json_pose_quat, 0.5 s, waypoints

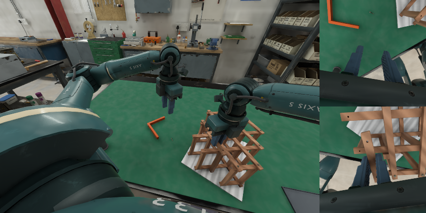R 423 76 217, 0 0 -100, 83 -56 0, 13. L 401 290 272, 0 -1 -100, -34 -94 0, 37. Base. Head 42 38. Camera 93 58 579, 59 53 -62, 67 -74 0
{"right": {"position": [0.423, 0.076, 0.217], "rotation": [0.002, 0.882, 0.471, 0.000], "gripper": 0.013}, "left": {"position": [0.401, 0.290, 0.272], "rotation": [0.002, 0.985, -0.171, 0.002], "gripper": 0.037}, "base": [0.000, 0.000, 0.000], "head": [0.732, 0.663]}

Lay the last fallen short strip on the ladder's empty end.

{"right": {"position": [0.424, 0.076, 0.218], "rotation": [0.003, 0.882, 0.471, 0.000], "gripper": 0.000}, "left": {"position": [0.402, 0.290, 0.272]}, "base": [-0.002, 0.048, 0.000], "head": [0.730, 0.663]}
